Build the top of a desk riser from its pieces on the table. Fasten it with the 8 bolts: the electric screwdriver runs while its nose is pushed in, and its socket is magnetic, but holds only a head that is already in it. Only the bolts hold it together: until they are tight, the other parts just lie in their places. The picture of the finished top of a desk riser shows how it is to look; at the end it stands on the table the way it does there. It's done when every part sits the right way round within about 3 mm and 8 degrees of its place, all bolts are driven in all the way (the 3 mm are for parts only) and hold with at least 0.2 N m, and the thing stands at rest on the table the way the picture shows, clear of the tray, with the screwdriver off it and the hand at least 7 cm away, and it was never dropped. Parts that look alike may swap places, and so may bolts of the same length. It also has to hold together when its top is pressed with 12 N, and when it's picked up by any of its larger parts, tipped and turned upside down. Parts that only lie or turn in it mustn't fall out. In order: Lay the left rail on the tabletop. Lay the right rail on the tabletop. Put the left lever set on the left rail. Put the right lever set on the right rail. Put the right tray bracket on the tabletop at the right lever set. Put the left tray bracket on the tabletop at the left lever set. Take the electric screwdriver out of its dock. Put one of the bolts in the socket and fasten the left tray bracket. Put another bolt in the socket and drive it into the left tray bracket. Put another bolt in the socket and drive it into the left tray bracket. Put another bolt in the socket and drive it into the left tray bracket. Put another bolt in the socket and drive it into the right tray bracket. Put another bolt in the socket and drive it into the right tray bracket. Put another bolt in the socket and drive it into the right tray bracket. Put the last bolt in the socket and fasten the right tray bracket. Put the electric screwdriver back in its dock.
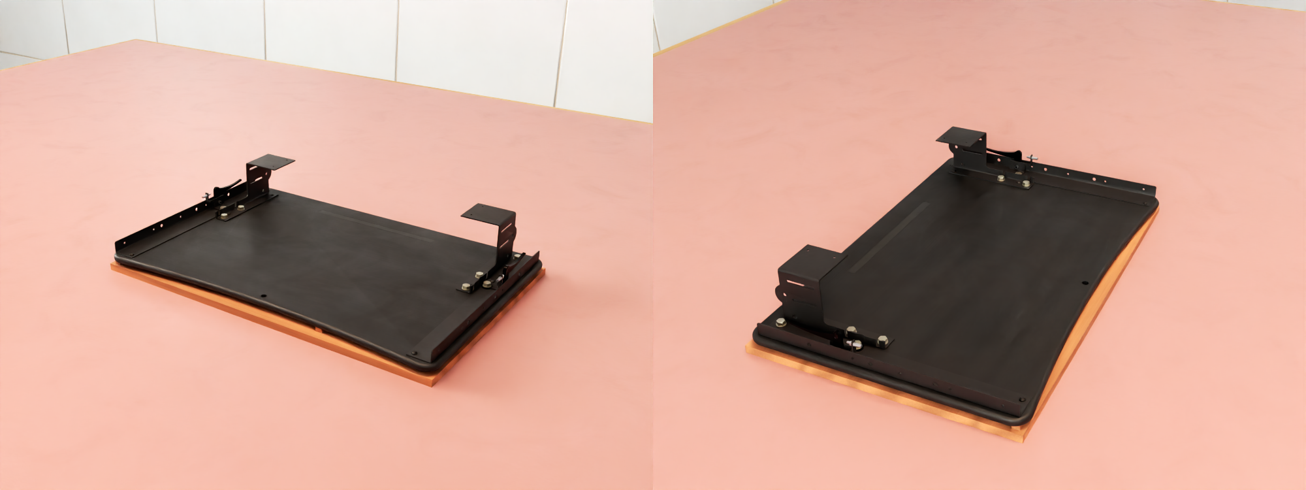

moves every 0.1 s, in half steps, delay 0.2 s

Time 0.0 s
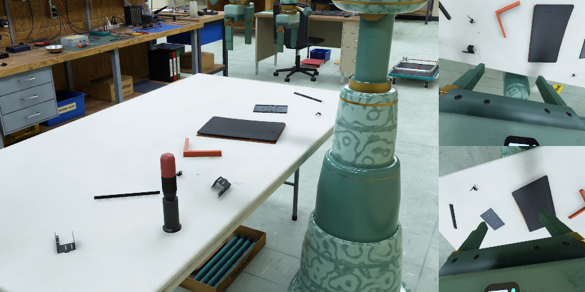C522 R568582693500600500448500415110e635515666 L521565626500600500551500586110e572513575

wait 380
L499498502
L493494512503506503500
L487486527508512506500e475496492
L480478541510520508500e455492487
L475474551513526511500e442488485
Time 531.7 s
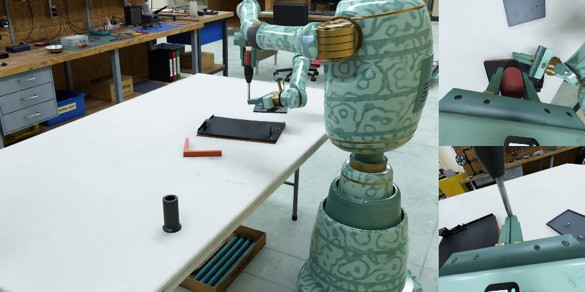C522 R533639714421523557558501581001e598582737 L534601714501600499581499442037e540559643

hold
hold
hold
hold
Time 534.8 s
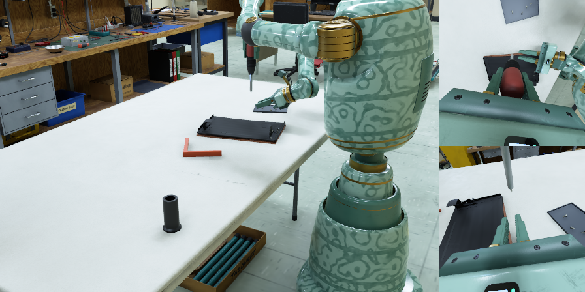C522 R542640704419544538538492592016e601577742 L537590708500600500581500442037e535555639

R515506471496462478500e531470531 L537462415
R513504473495460481500e535474530 L538482413
R513502472493460483500e537474529 L540500410
R513502472492458488500e538482527 L538520413
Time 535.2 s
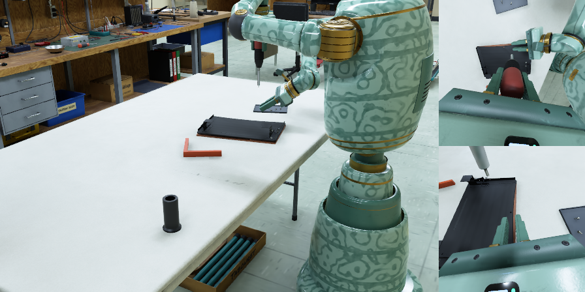C522 R545641698420557518515490598016e606570748 L543581695500600500581500442037e524548627

R515502471493458489500e542486526 L537534417
R515502471492458494500e543494521 L534550426
R515502471491458498500e538496517 L529560438
R513506473491460498500 L522568450
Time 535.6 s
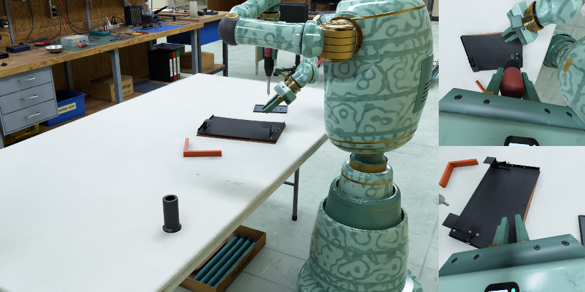C522 R548642692425565491484494598016e614566754 L551585676500600500581500442037e516549615

R511514480494468500500 L515564465
R509526487496478499500 L511556478
R506534492496486499500 L509548487
R503534497 L506540492e504542493
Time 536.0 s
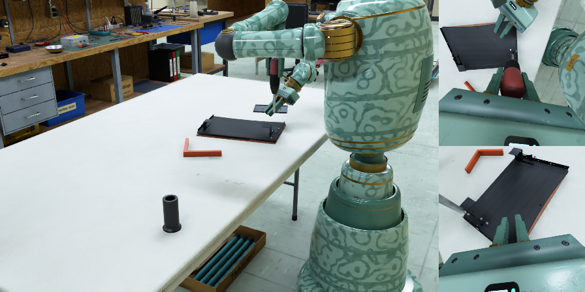C522 R551644686432565466455500590016e619565756 L555601665500600500581500442037e513559608

R502530499 L503536495
R501522498 L501532498
R499514498 L502528499
R500508500 L502520499
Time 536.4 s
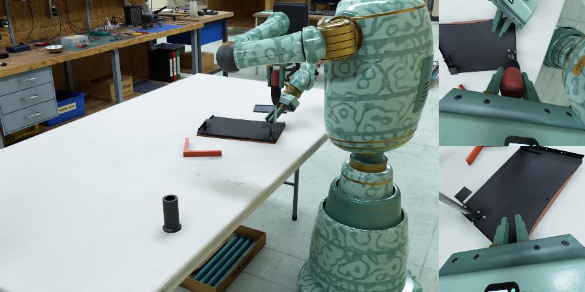C522 R551651685434564462452502588016e620570755 L556610664501600499581499442037e514568606

L502510499
hold
R502502499500500500500 L500498500
hold
